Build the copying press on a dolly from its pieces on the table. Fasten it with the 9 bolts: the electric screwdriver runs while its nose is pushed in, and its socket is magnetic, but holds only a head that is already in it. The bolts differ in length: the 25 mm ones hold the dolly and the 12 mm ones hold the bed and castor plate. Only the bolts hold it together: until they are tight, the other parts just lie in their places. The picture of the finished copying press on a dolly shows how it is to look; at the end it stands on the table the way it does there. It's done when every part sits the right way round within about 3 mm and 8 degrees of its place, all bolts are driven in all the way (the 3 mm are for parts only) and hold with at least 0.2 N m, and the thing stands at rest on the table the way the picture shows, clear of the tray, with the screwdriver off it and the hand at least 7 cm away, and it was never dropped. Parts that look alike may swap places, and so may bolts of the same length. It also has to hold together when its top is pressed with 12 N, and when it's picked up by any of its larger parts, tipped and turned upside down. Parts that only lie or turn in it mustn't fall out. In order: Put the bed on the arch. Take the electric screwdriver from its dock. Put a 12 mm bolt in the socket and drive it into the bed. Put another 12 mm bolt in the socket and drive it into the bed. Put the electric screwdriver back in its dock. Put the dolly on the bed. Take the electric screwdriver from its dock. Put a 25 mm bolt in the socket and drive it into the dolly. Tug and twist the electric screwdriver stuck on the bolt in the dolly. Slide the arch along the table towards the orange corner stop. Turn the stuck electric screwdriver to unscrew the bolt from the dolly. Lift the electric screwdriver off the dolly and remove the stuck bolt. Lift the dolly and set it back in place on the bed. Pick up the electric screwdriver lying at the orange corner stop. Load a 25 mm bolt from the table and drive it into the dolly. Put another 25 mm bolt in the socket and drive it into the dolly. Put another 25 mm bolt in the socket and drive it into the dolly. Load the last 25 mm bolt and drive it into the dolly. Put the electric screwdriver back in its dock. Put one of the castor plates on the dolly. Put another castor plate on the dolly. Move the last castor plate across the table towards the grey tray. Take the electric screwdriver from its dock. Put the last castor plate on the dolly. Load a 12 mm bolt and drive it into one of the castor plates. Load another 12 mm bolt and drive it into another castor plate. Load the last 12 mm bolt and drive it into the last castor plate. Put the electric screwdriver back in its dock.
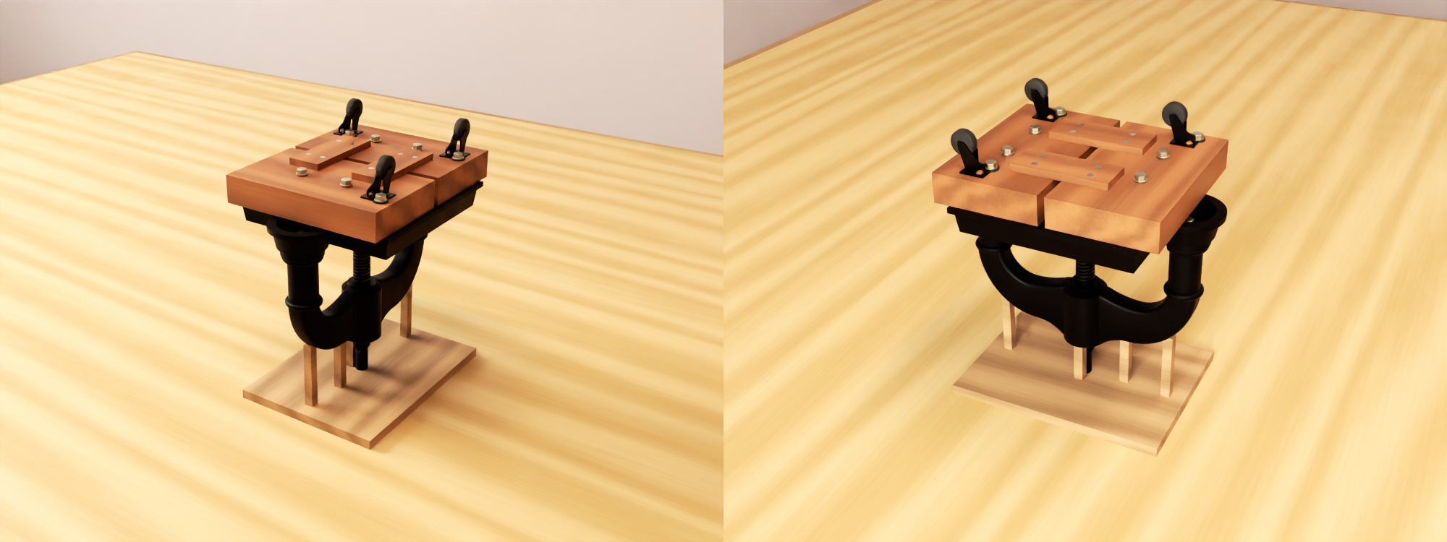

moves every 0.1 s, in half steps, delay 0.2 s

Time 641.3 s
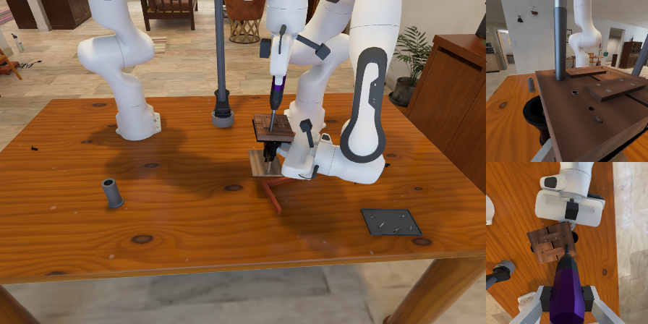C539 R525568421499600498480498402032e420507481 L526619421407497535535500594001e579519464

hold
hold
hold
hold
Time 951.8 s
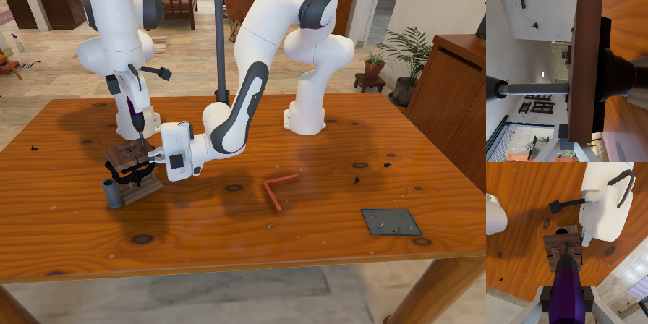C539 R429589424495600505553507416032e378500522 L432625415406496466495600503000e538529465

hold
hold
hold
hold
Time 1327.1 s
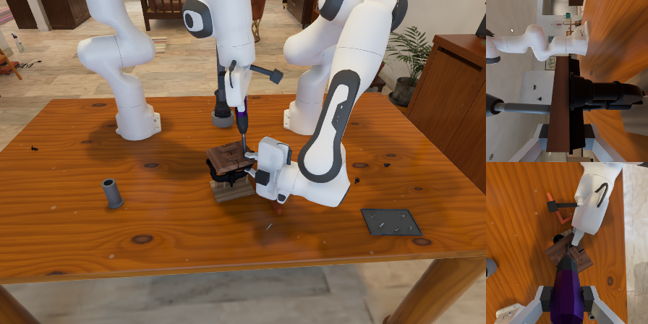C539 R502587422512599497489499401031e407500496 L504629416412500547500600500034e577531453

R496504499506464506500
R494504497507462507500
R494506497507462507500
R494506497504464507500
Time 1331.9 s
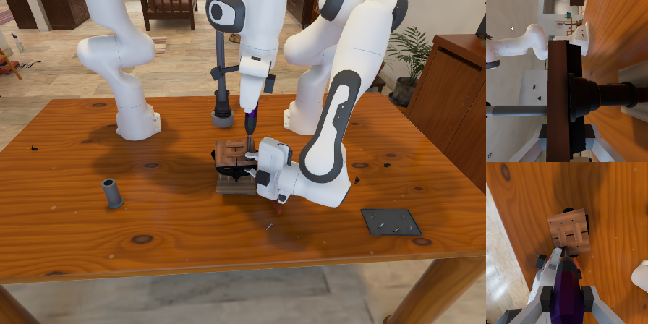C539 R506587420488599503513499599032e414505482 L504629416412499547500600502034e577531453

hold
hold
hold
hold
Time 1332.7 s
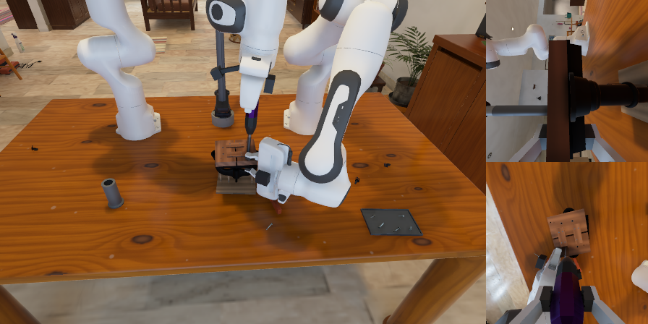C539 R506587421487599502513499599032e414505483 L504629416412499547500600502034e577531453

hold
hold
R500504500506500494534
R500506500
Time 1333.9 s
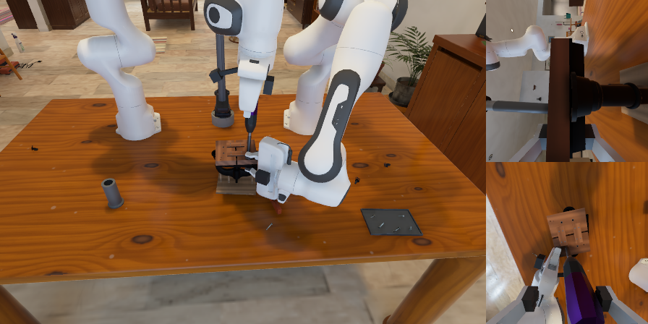C539 R506588421490599505513497599066e414505482 L504629416412500548500600501034e577531454

hold
hold
hold
hold
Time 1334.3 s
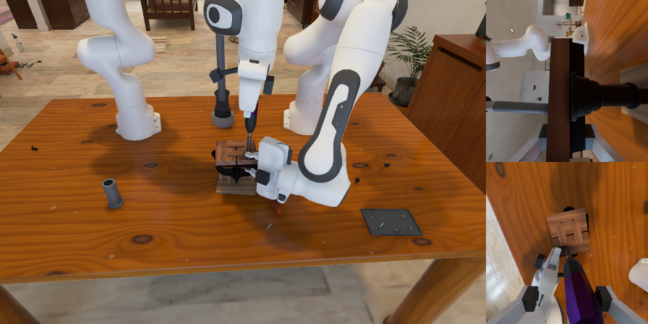C539 R506588421490599505513497599066e414504482 L504629416412500548500600501034e577531454

hold
hold
hold
hold
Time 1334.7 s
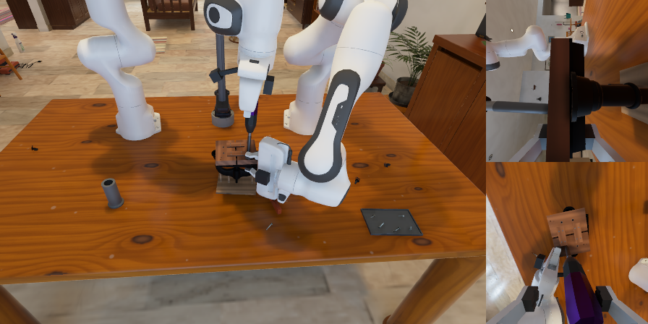C539 R506588421490599505513497599066e414504482 L504629416412500548500600501034e577531454

hold
hold
hold
hold
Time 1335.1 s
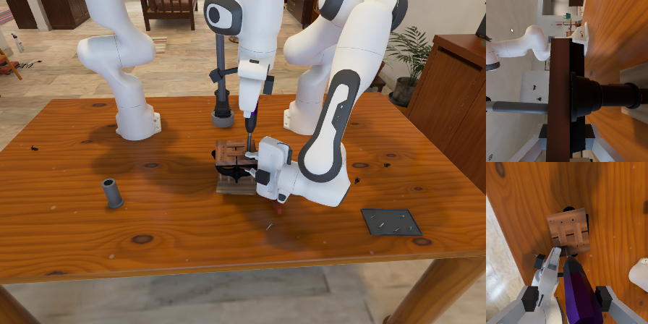C539 R506588421490599505513497599066e414504482 L504629416412500548500600501034e577531454

hold
hold
hold
hold
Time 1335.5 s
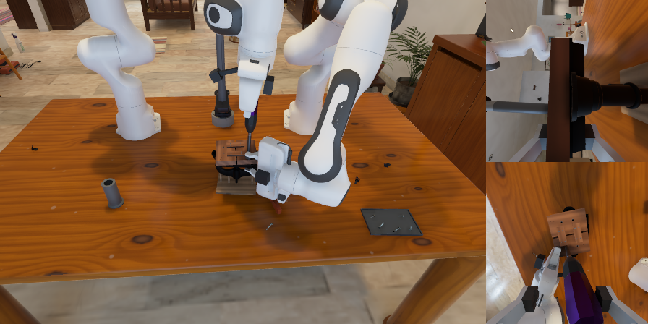C539 R506588421490599505513497599066e414504482 L504629416412500548500600501034e577531454

hold
hold
hold
hold
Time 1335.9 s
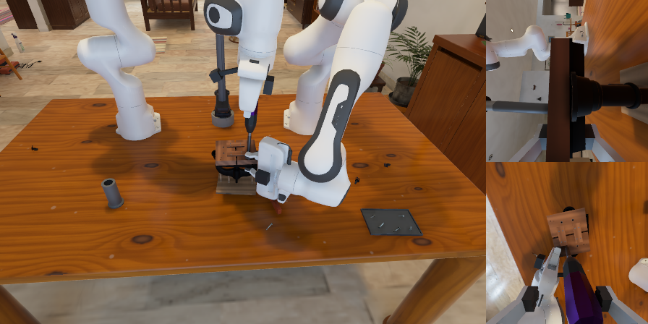C539 R506588421490599505513497599066e414504482 L504629416412500548500600501034e577531454

hold
hold
hold
hold
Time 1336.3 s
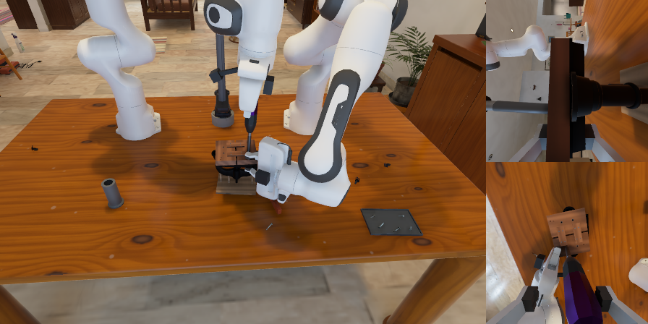C539 R506588421490599505513497599066e414504482 L504629416412500548500600501034e577531454

hold
hold
hold
hold
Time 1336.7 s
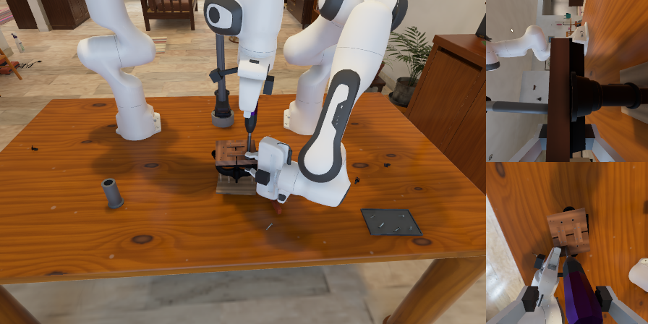C539 R506588421490599505513497599066e414504482 L504629416412500548500600501034e577531454

hold
hold
hold
hold
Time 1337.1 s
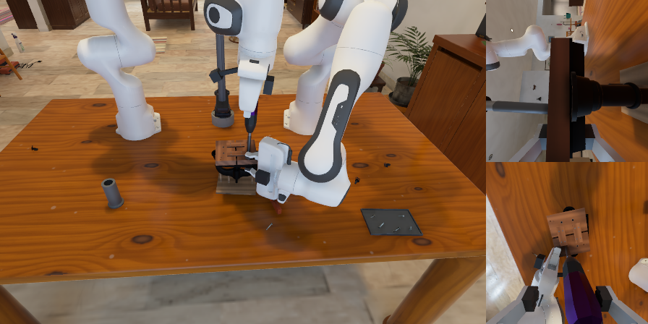C539 R506588421490599505513497599066e414504482 L504629416412500548500600501034e577531454

hold
hold
hold
hold
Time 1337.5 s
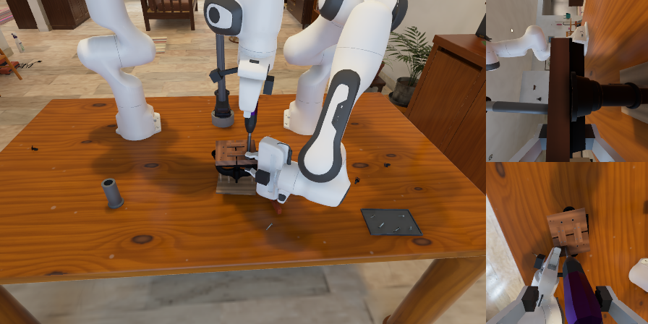C539 R506588421490599505513497599066e414504482 L504629416412500548500600501034e577531454

hold
hold
hold
hold
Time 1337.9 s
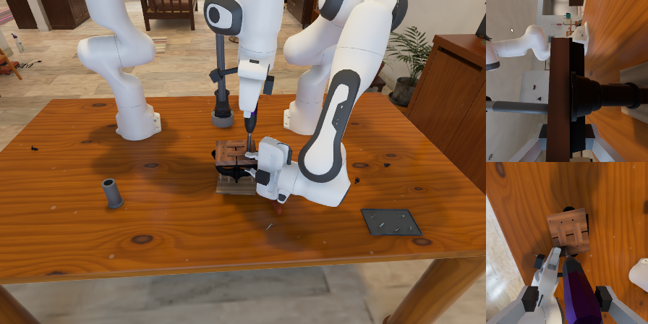C539 R506588421490599505513497599066e414504482 L504629416412500548500600501034e577531454

hold
hold
hold
hold
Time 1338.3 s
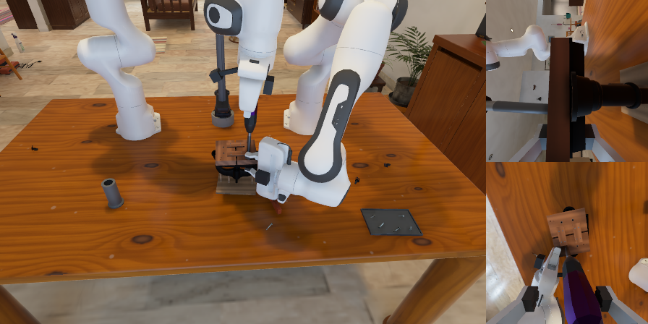C539 R506588421490599505513497599066e414504482 L504629416412500548500600501034e577531454

hold
hold
hold
hold
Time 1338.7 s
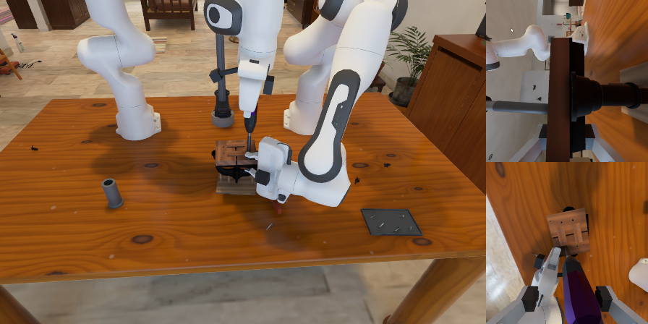C539 R506588421490599505513497599066e414504482 L504629416412500548500600501034e577531454

hold
hold
hold
hold
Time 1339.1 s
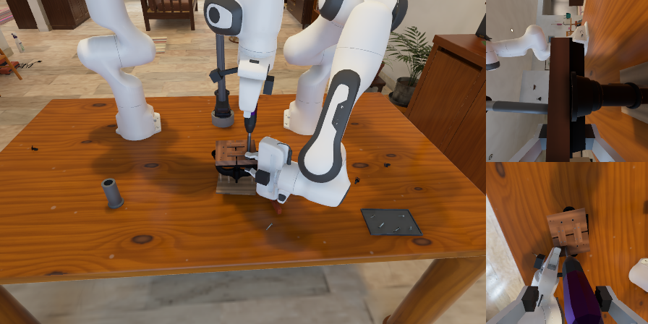C539 R506588421490599505513497599066e414504482 L504629416412500548500600501034e577531454

hold
hold
hold
hold
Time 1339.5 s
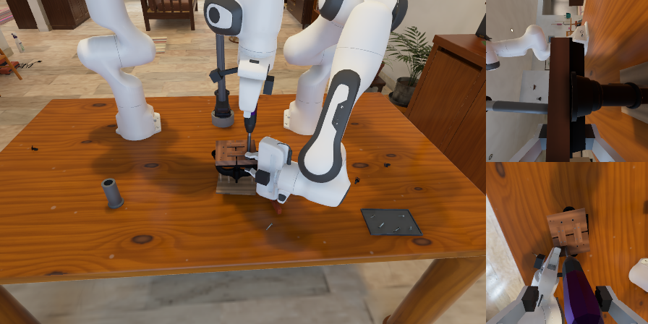C539 R506588421490599505513497599066e414504482 L504629416412500547500600501034e577531454

hold
hold
hold
hold
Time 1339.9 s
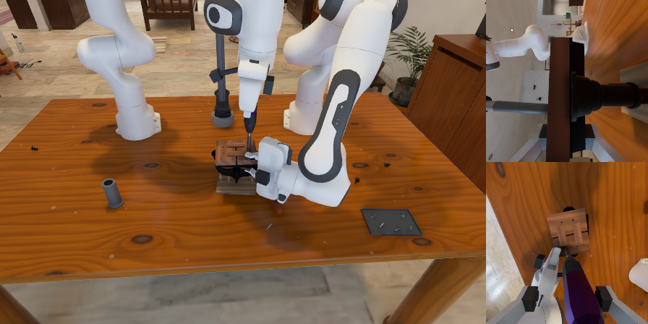C539 R506588421490599505513497599066e414504482 L504629416412500547500600501034e577531454

hold
hold
hold
hold
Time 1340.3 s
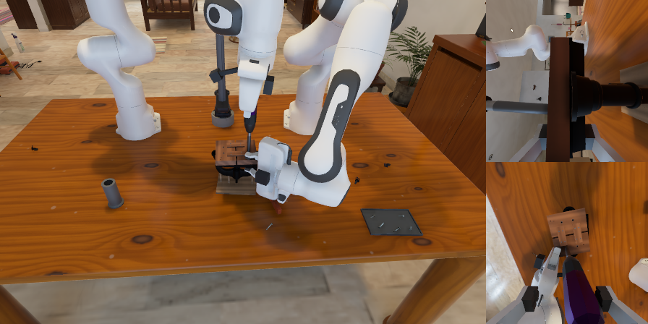C539 R506588421490599505513497599066e414504482 L504629416412500548500600501034e577531454

hold
hold
hold
hold
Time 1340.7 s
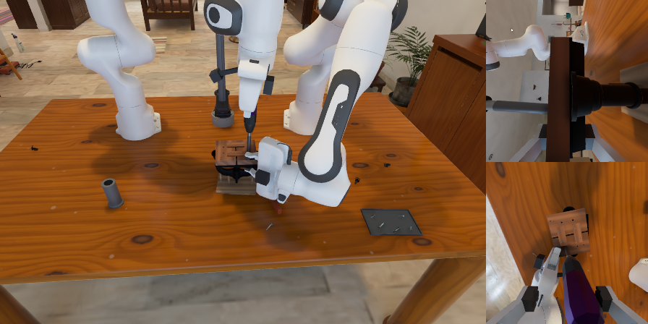C539 R506588421490599505513497599066e414504482 L504629416412500548500600501034e577531454

hold
hold
hold
hold
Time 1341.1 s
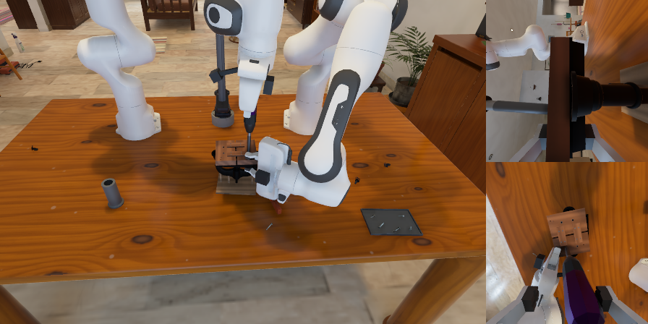C539 R506588421490599505513497599066e414504482 L504629416412500547500600501034e577531454

hold
hold
hold
hold
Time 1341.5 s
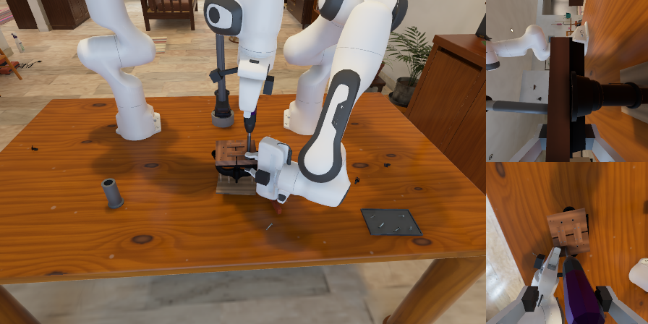C539 R506588421490599505513497599066e414504482 L504629416412500548500600501034e577531454

hold
hold
hold
hold
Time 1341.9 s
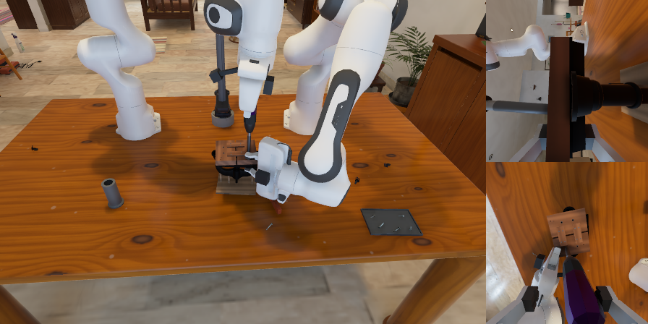C539 R506588421490599505513497599066e414504482 L504629416412500547500600501034e577531454

hold
R500498500501500501510
R500496503
R501490504
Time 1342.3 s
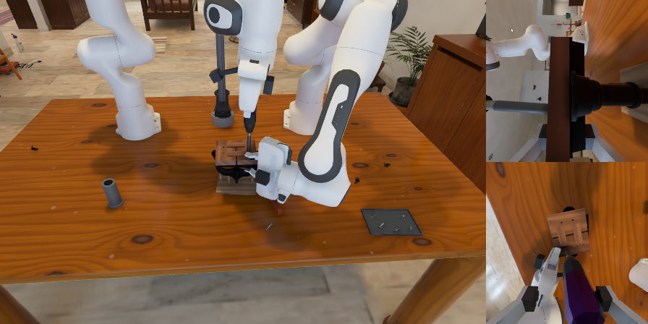C539 R506588421490599505513497599066e414504482 L504629416412500548500600501034e577531453

R501482507
R501474507
R501468504
R501464501
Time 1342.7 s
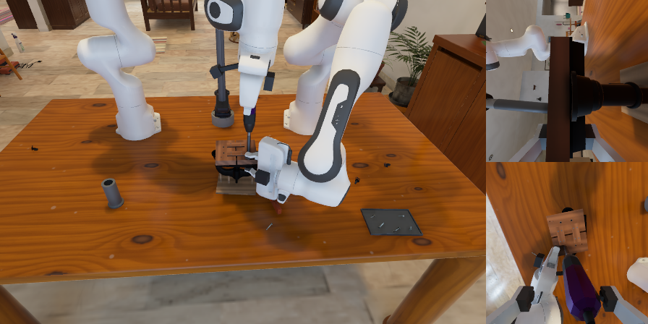C539 R506584422490599505513496599076e413504484 L504629416412500548500600500034e577531454

R500460500
R499466501
R499478501
R500490500
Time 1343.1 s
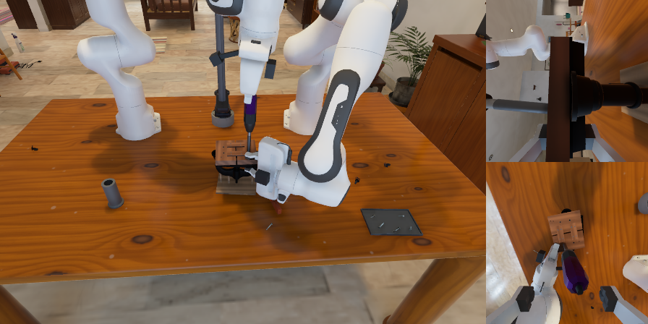C539 R506576422490599505513496599076e413503486 L504629416412500548500600500034e577531454

R500496500
hold
hold
hold
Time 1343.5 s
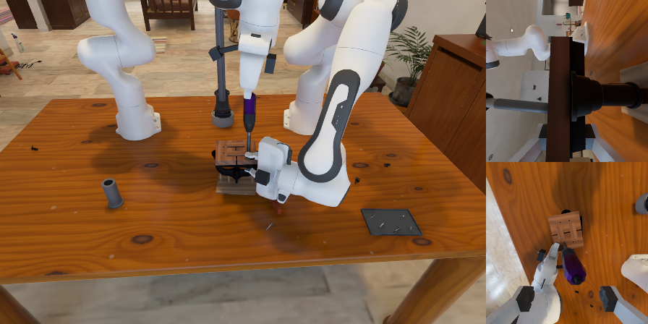C539 R506574422489599505513496599076e413503486 L504629416412500548500600500034e577531454

hold
hold
hold
hold
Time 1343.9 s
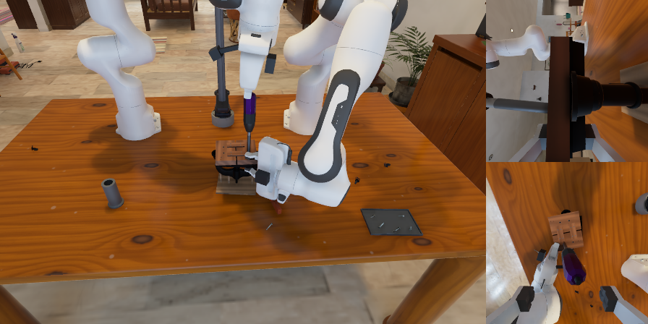C539 R506574422489599505513496599076e413503486 L504629416412500548500600500034e577531454

hold
hold
hold
hold
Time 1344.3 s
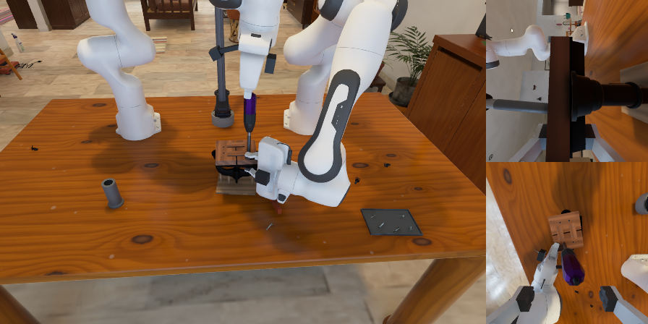C539 R506574422489599505513496599076e413503486 L504629416412500548500600500034e577531454

hold
hold
hold
hold
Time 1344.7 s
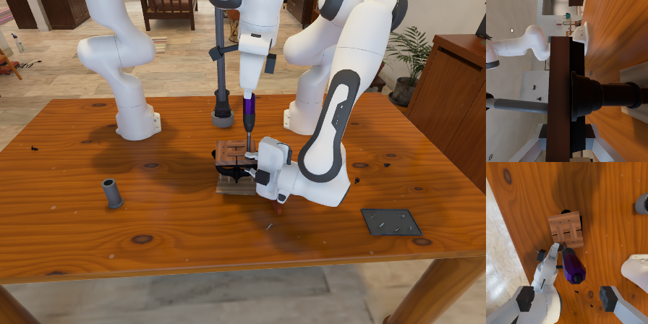C539 R506574422489599505513496599076e413503486 L504629416412500548500600500034e577531454

hold
hold
hold
hold
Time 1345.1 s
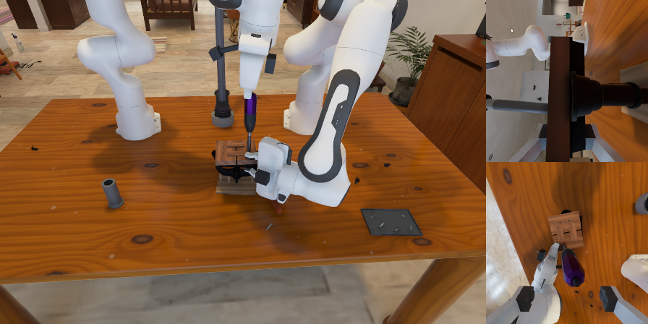C539 R506574422489599505513496599076e413503486 L504629416412500548500600500034e577531454

hold
hold
hold
hold
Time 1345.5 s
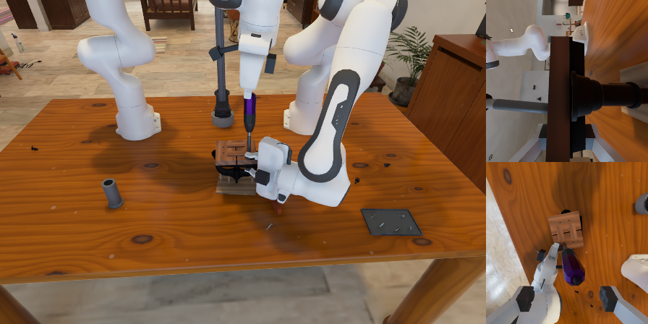C539 R506574422489599505513496599076e413503486 L504629416412500548500600500034e577531454

hold
hold
hold
hold
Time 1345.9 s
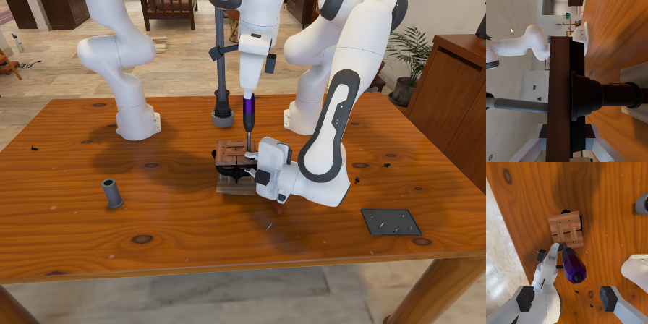C539 R506574422489599505513496599076e413503486 L504629416412500548500600500034e577531454

hold
hold
hold
hold
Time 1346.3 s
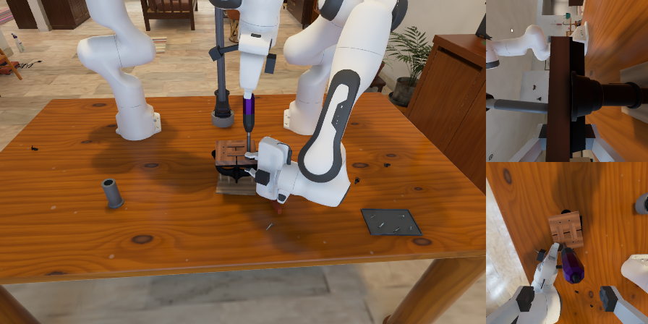C539 R506574422489599505513496599076e413503486 L504629416412500548500600500034e577531454

hold
hold
hold
hold
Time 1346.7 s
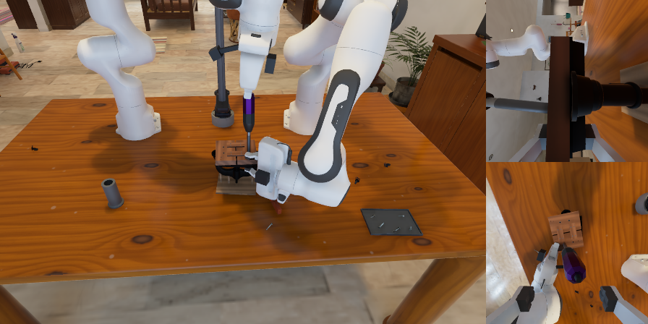C539 R506574422489599505513496599076e413503486 L504629416412500548500600500034e577531454

hold
hold
hold
hold
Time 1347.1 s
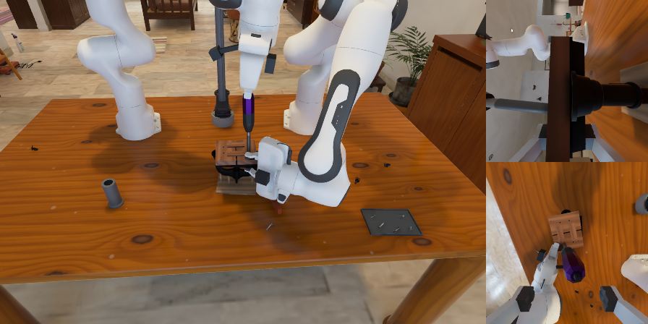C539 R506574422489599505513496599076e413503486 L504629416412500548500600500034e577531454

hold
hold
hold
hold
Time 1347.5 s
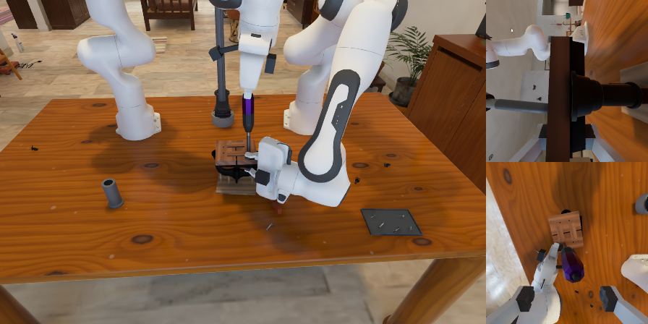C539 R506574422489599505513496599076e413503486 L504629416412500548500600500034e577531454

hold
hold
hold
hold
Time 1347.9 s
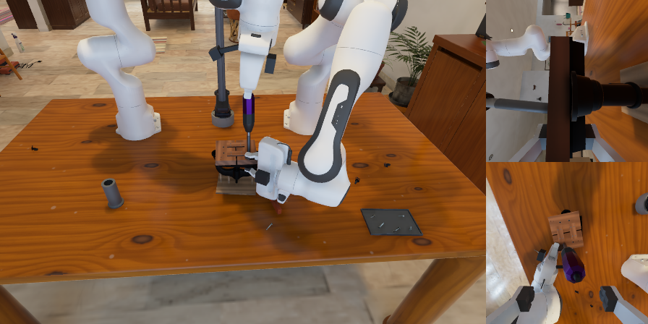C539 R506574422489599505513496599076e413503486 L504629416412500548500600500034e577531454

hold
hold
hold
hold
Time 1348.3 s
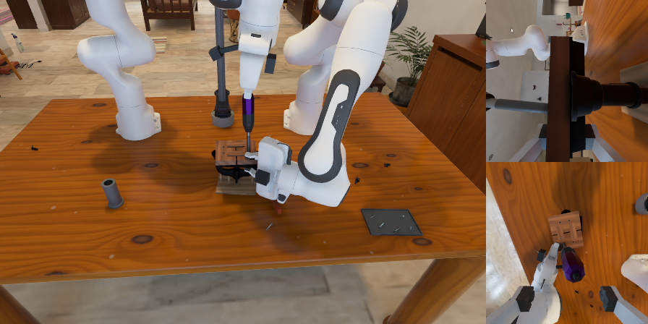C539 R506574422489599505513496599076e413503486 L504629416412500548500600500034e577531453

hold
hold
hold
hold
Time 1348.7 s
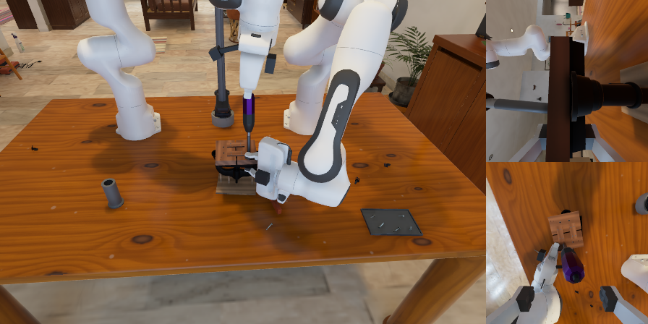C539 R506574422489599505513496599076e413503486 L504629416412500548500600500034e577531453

hold
hold
hold
hold
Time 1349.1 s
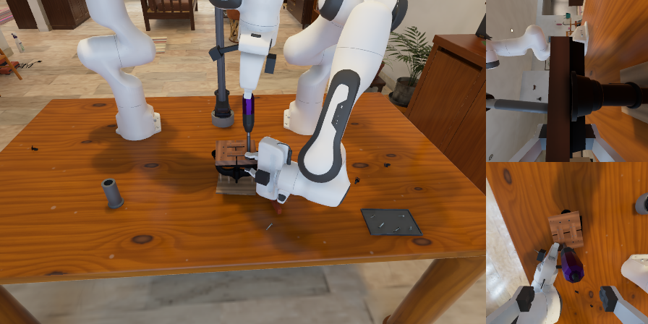C539 R506574422489599505513496599076e413503486 L504629416412500548500600500034e577531454

hold
hold
hold
hold
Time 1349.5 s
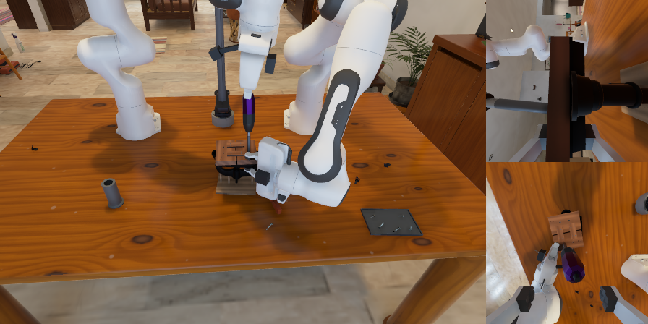C539 R506574422489599505513496599076e413503486 L504629416412500548500600500034e577531454

hold
hold
hold
hold
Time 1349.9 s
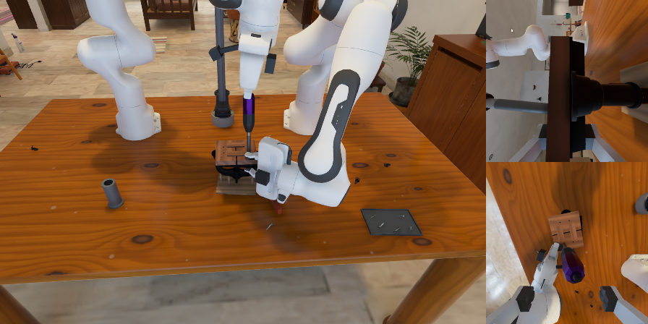C539 R506574422489599505513496599076e413503486 L504629416412500548500600500034e577531454

hold
hold
hold
hold
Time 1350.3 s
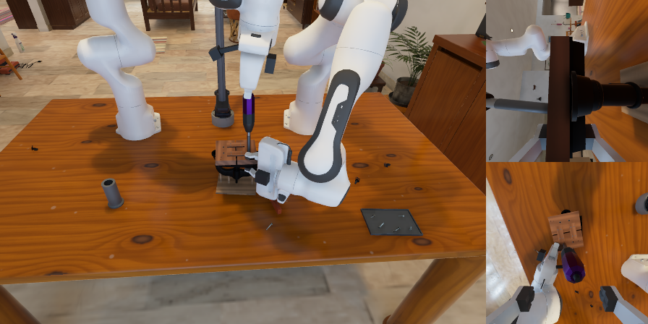C539 R506574422489599505513496599076e413503486 L504629416412500548500600500034e577531453

hold
hold
hold
hold
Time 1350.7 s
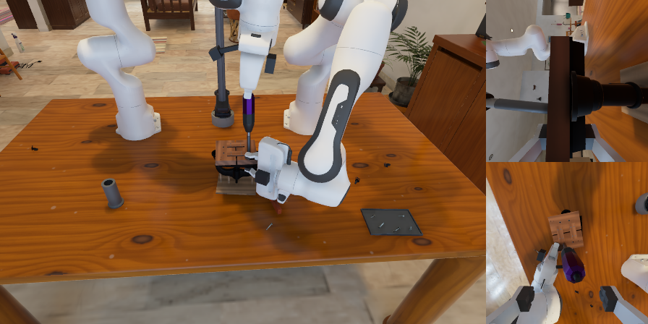C539 R506574422489599505513496599076e413503486 L504629416412500548500600500034e577531454

hold
hold
hold
hold
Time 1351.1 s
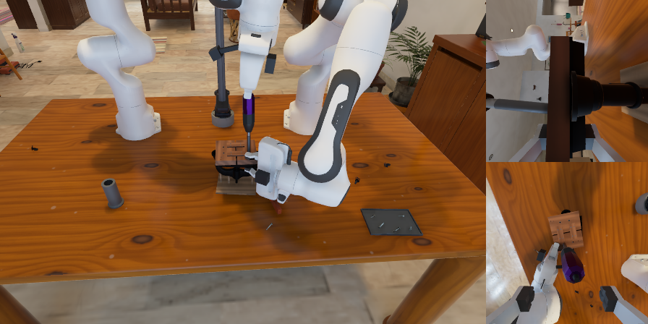C539 R506574422489599505513496599076e413503486 L504629416412500548500600500034e577531454

hold
hold
hold
hold
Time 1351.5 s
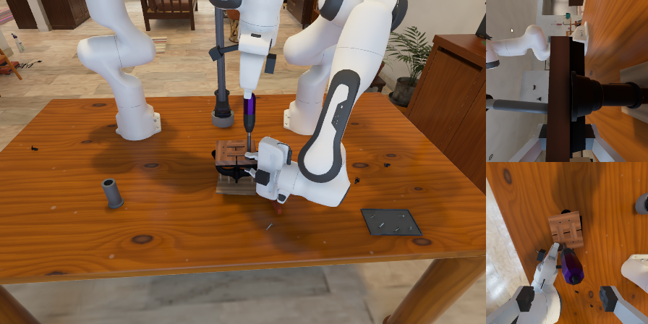C539 R506574422489599505513496599076e413503486 L504629416412500548500600500034e577531453

hold
hold
hold
hold
